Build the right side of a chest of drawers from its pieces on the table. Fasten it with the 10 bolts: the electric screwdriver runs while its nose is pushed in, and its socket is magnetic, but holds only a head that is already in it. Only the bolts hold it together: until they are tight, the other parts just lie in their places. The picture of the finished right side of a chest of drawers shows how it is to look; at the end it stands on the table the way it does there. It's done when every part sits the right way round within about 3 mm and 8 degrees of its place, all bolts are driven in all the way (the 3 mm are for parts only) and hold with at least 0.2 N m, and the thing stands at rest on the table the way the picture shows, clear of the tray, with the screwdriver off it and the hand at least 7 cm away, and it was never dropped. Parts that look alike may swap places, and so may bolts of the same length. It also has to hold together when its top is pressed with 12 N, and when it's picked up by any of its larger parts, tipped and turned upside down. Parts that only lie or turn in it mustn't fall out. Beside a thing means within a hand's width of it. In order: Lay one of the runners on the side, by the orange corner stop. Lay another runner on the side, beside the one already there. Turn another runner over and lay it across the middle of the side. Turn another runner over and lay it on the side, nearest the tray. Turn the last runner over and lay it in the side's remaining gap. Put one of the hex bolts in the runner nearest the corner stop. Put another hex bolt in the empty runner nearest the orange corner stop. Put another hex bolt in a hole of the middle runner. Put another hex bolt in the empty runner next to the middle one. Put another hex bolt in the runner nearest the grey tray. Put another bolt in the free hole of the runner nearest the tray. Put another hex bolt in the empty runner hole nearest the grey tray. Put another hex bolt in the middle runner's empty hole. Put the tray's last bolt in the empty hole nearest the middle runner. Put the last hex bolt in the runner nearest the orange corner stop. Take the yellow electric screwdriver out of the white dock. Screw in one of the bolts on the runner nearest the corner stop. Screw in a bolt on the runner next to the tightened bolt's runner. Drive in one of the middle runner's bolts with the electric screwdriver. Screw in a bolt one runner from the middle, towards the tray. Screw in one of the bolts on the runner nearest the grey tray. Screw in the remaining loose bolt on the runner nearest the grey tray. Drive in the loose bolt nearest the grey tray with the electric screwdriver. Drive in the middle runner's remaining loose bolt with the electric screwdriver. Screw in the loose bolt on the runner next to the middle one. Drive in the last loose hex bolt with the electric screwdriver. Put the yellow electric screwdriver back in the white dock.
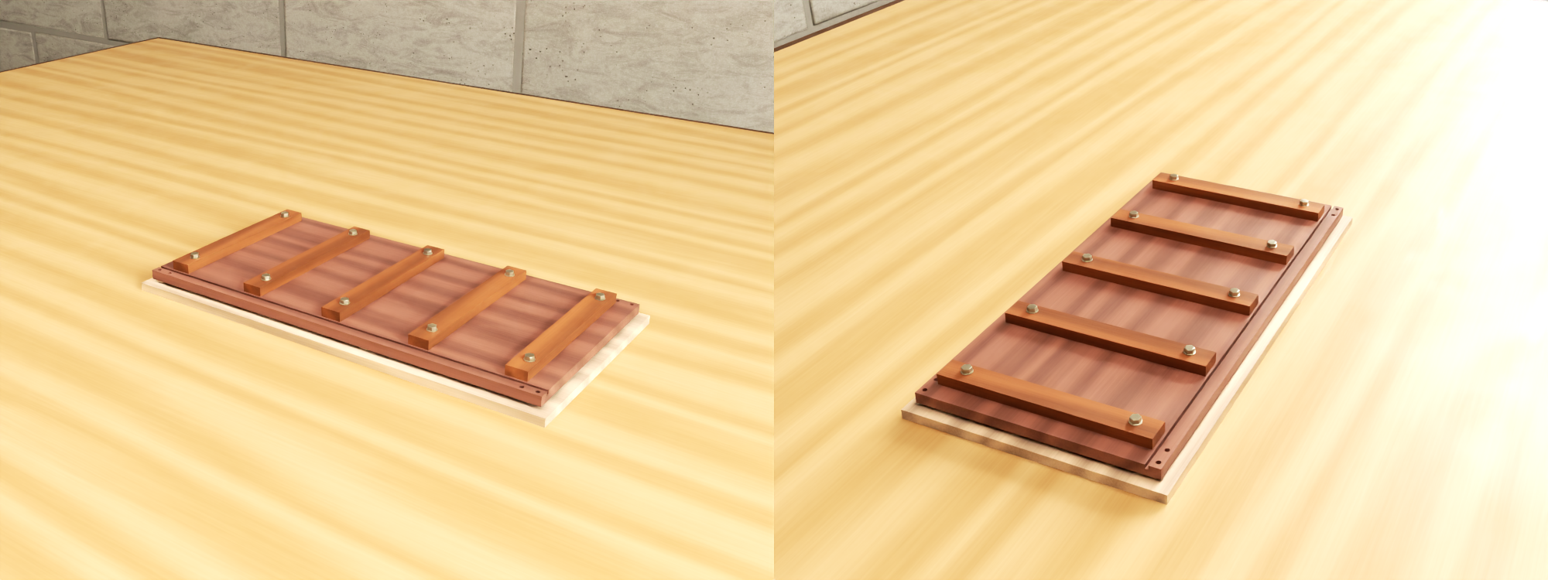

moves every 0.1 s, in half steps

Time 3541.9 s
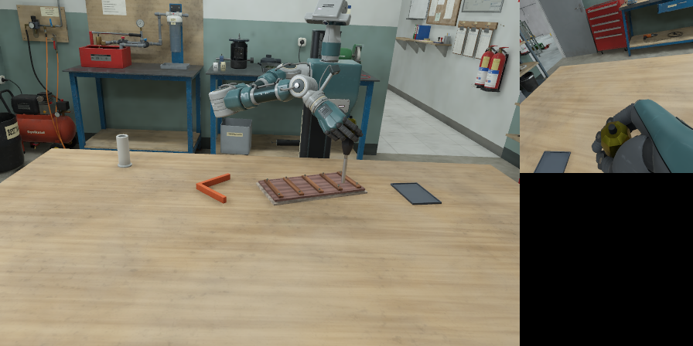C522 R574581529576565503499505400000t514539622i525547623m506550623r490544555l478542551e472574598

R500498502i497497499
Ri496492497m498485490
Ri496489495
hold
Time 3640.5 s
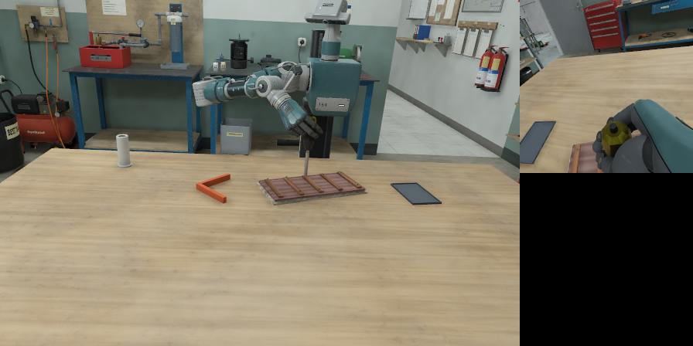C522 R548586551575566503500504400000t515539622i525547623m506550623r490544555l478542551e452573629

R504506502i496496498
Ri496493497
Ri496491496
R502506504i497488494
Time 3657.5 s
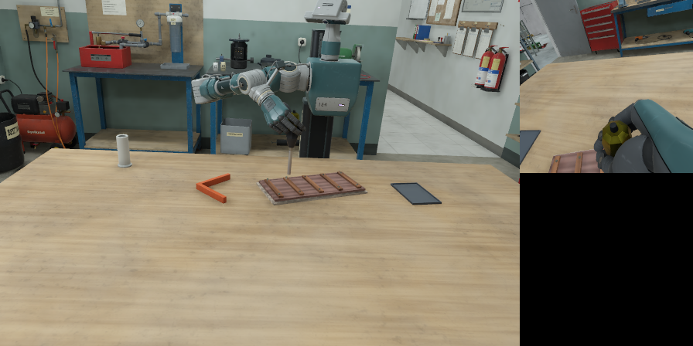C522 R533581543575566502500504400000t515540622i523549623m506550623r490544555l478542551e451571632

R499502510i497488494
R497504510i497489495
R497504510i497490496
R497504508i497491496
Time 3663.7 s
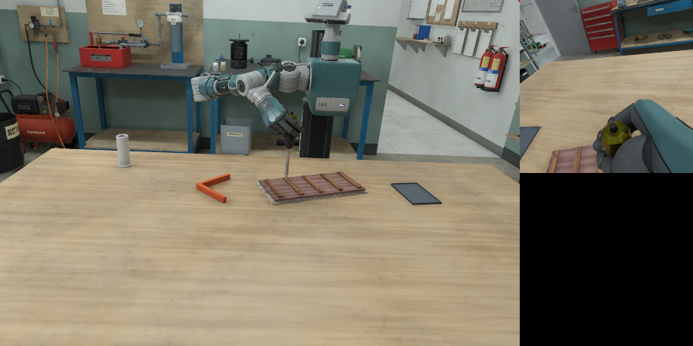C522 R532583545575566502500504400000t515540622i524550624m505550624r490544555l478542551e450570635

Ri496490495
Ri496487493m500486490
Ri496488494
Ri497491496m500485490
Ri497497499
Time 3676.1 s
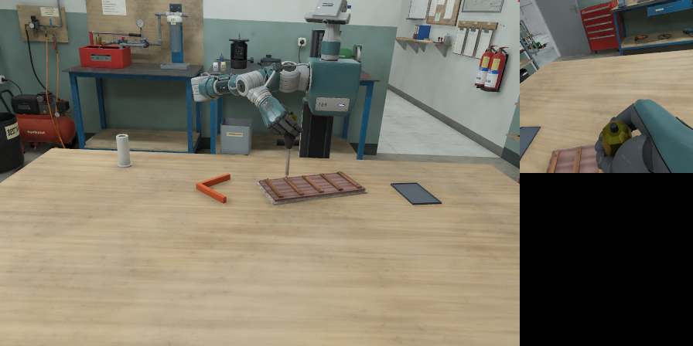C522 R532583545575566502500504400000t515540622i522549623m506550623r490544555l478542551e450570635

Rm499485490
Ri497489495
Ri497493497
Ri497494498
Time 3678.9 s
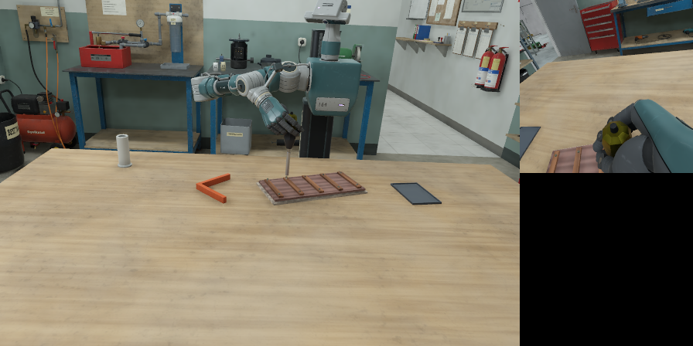C522 R532583545575566502500504400000t515540622i524548623m506550624r490544555l478542551e450570635

Ri497492496m499485489
hold
hold
Ri497494497
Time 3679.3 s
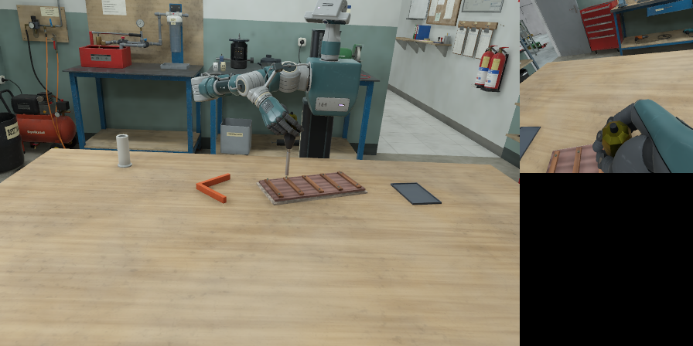C522 R532583545575566502500504400000t515540622i524547623m506550624r490544555l478542551e450570635

Ri497494498
hold
Ri497491497m499485490
Ri496490495
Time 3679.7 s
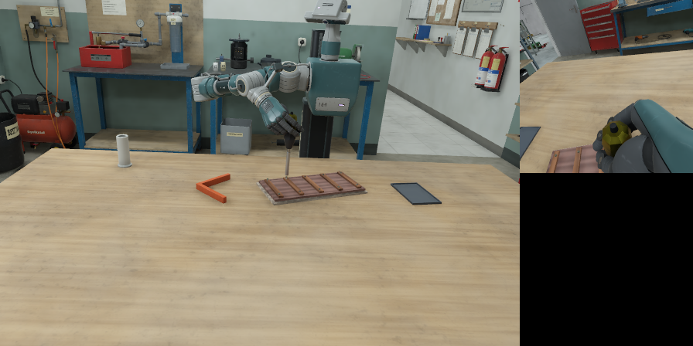C522 R532583545575566502500504400000t515540622i525549624m506550624r490544555l478542551e450570635

hold
Rm499485489
Ri497489495
hold
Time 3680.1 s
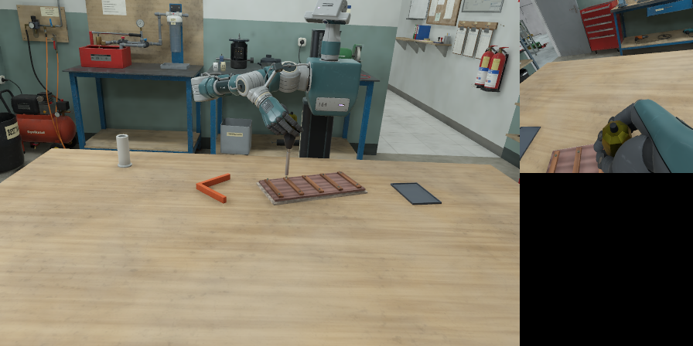C522 R532583545575566502500504400000t515540622i524548623m505550624r490544555l478542551e450570635

Rm499485490
Ri497494498
Ri497495498
Ri496494498m499484489
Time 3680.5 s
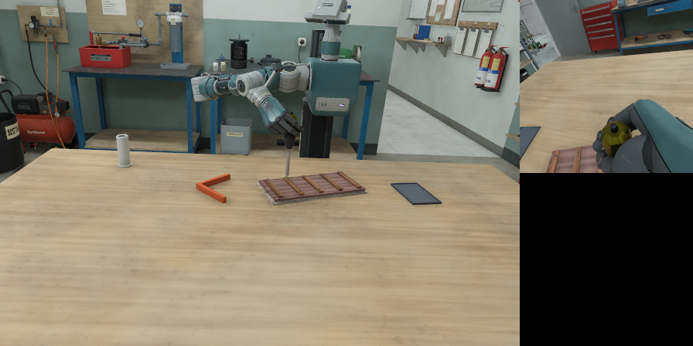C522 R532583545575566502500504400000t515540622i524549624m506550624r490544555l478542551e450570635

Ri496491496
Ri496490495m499485489
Ri496487493m499486490
hold
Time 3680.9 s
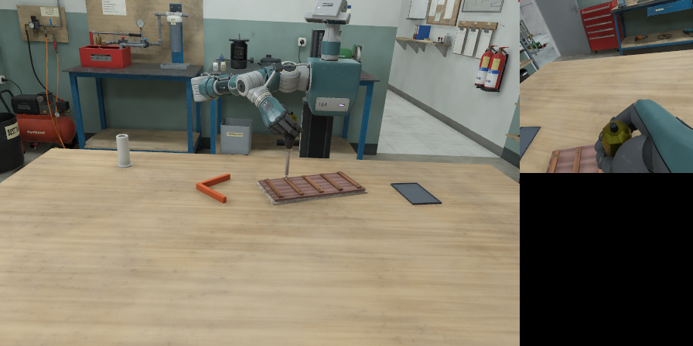C522 R532583545575566502500504400000t515540622i521549623m506550624r490544555l478542551e450570635

Ri497486493
Ri498482490m499485489
Ri498483491
Ri497491496
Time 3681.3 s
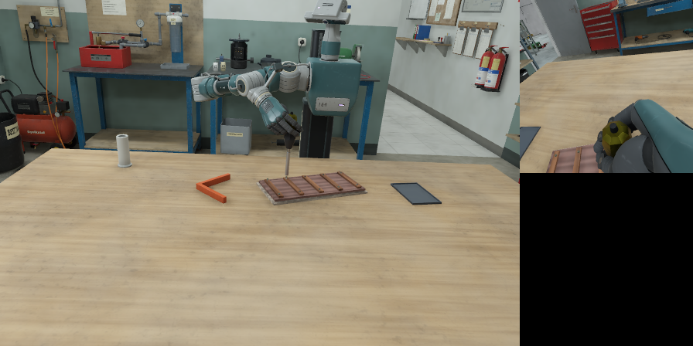C522 R532583545575566502500504400000t514539622i523547622m505550623r490544555l478542551e450570635

Ri497493498m499485490
Ri497491496
Ri497488494
Ri497485492
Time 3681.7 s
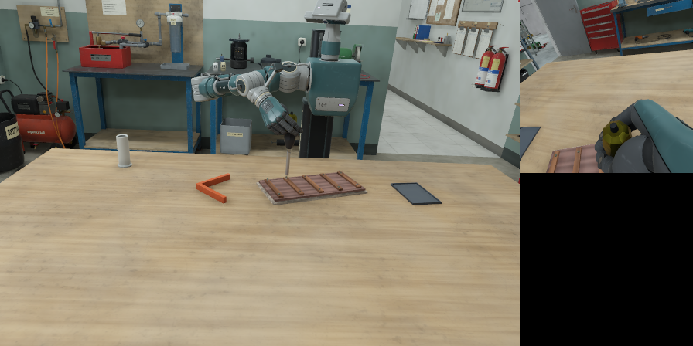C522 R532583545575566502500504400000t515540622i522549623m506550623r490544555l478542551e450570635

Rm498485489
Ri497489495
Ri497492497m498484489
Ri497490495
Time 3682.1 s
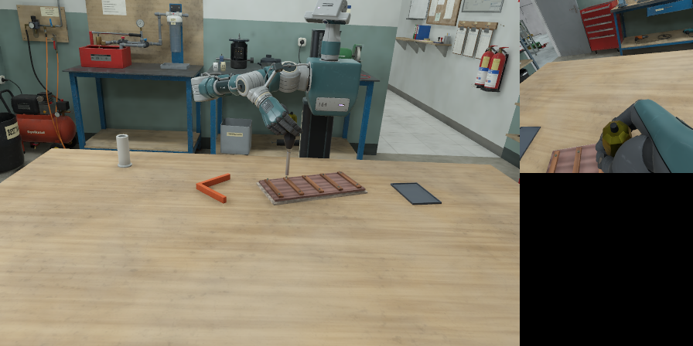C522 R532583545575566502500504400000t515540622i521550624m506550623r490544555l478542551e450570635

Ri498483491m498485489
hold
hold
Ri497489495
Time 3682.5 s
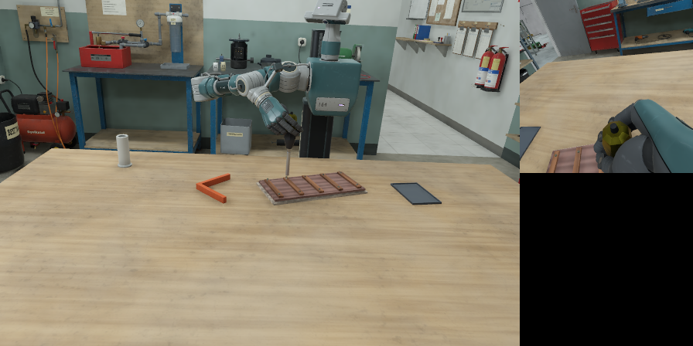C522 R532583545575566502500504400000t515539622i523547622m506550623r490544555l478542551e450570635

Ri497492497
Ri497490495
Rt498529485i498483491
hold
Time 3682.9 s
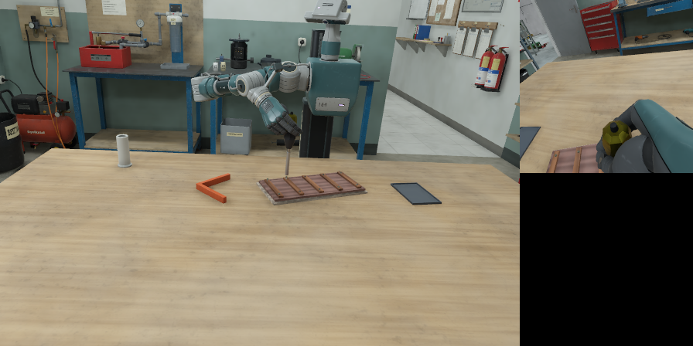C522 R532583545575566502500504400000t515540622i521549623m506550623r490544555l478542551e450570635

Ri499481490
Ri498487494
Ri498490496
Ri498488495
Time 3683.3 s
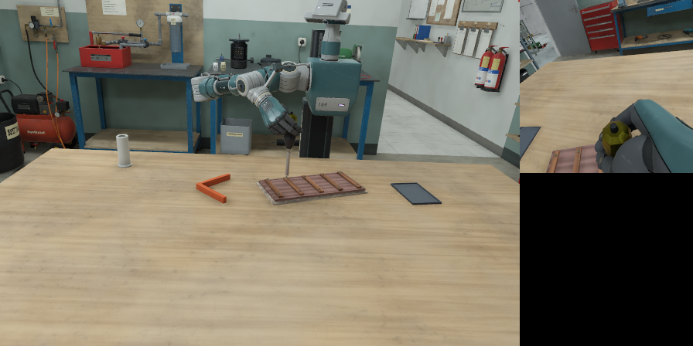C522 R532583545575566502500504400000t514539622i523549623m506550623r490544555l478542551e450570635

Ri498486493
Ri497489494
Ri499481490
Ri498483492
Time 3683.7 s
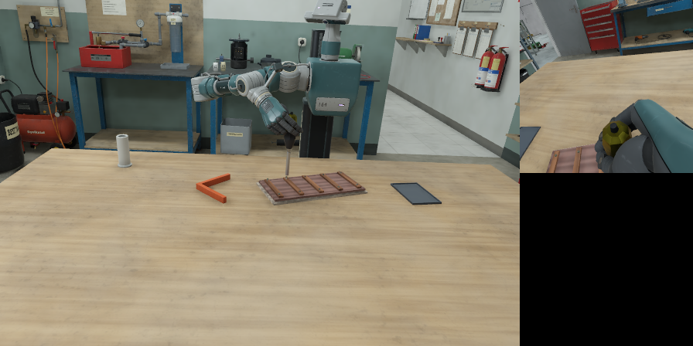C522 R532583545575566502500504400000t514539622i522548623m506550623r490544555l478542551e450570635

Ri498487494
Rt498530485i498489495
Ri497488494
hold
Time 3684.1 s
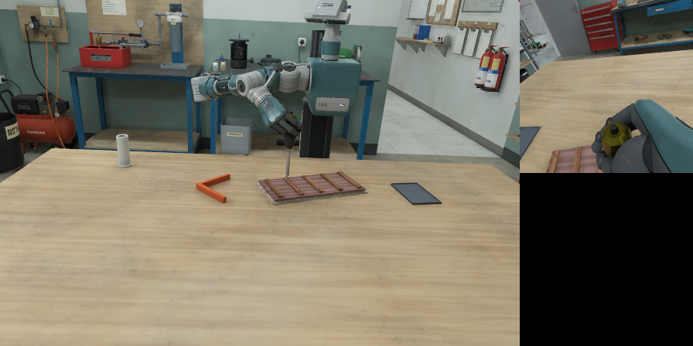C522 R532583545575566502500504400000t514539622i526546622m506550623r490544555l478542551e450570635

Rt499530485i497500501m498484489
Ri497500501
Ri497498500
Ri495488494m498485489
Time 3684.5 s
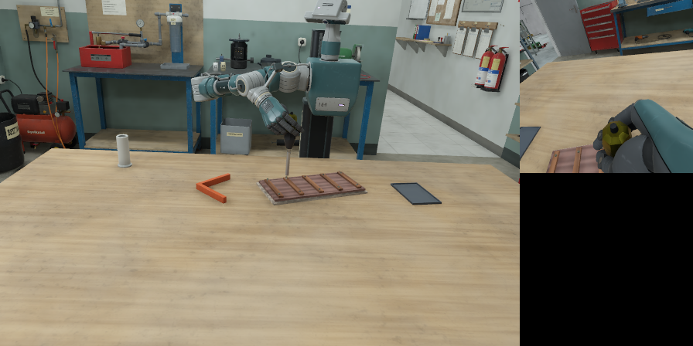C522 R532583545575566502500504400000t514540622i524551625m506550623r490544555l478542551e450570635

Ri495485493m498485490
Ri496486493
Ri497484492
Ri498481490
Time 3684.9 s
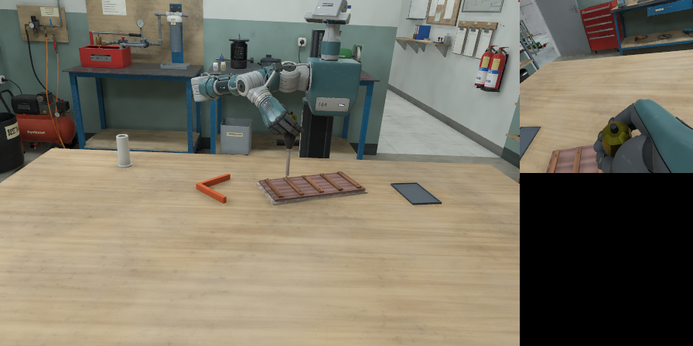C522 R532583545575566502500504400000t514539622i523548623m506550623r490544555l478542551e450570635

Ri497489495m498485489
Ri497492496
hold
hold
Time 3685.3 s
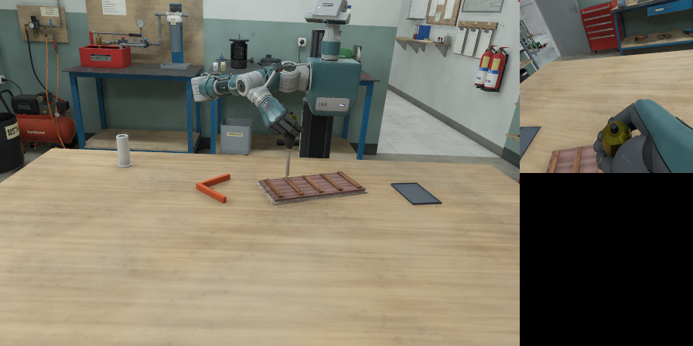C522 R532583545575566502500504400000t514540622i523548623m506550623r490544555l478542551e450570635

Ri497491496
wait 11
R500498502
R498500504
R498502504
hold
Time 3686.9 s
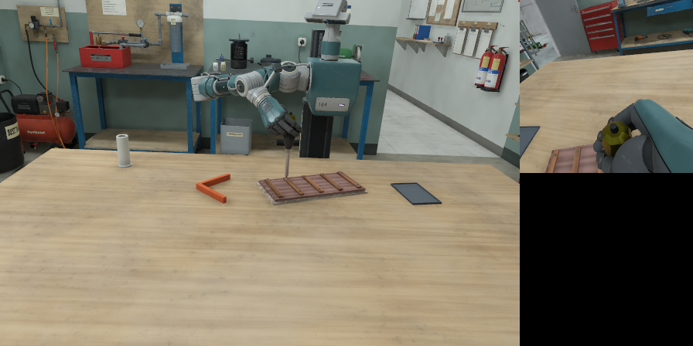C522 R531583545575566502500504400000t514540622i524548623m506550623r490544555l478542551e449570636

R502502502
hold
R500502502
hold
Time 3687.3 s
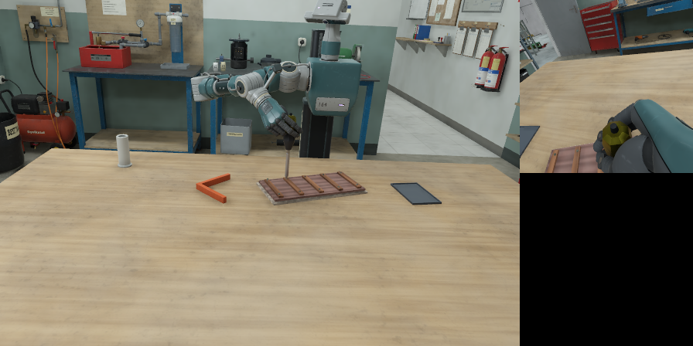C522 R531584545575566502500504400000t514540622i524548623m506550623r490544555l478542551e449570636

R500502502
R502504502
hold
R502506502
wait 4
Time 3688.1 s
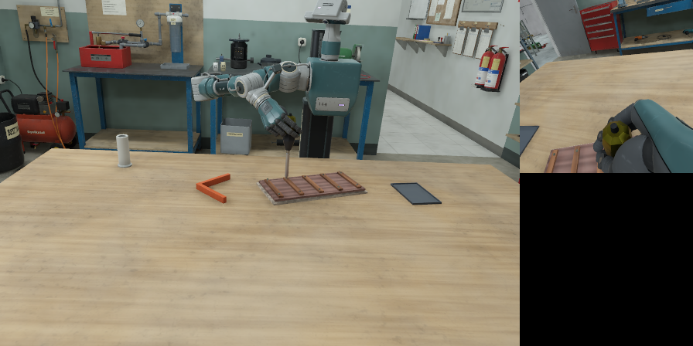C522 R531584545575566502500504400000t515540622i524548623m506550623r490544555l478542551e449570636

hold
hold
hold
hold
hold
hold
Rt499530485
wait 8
R502506502
hold
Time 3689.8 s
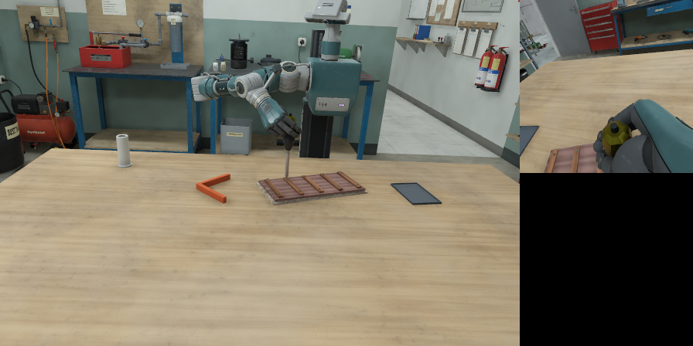C522 R531584545575566502500504400000t515540622i524548623m506550623r490544555l478542551e449570636

R502508502
R502508504
hold
R502508504
